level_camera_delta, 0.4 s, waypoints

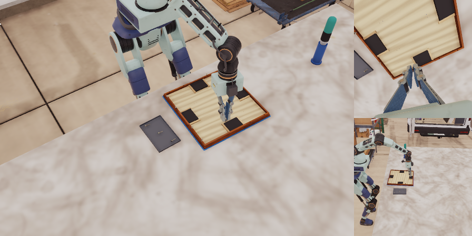R 165 1016 836, 4 99 -13, 95 0 32, 6. Base. Camera 1099, -1 78 63, 100 1 0

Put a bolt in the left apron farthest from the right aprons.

R580511523470460484499 B500500500
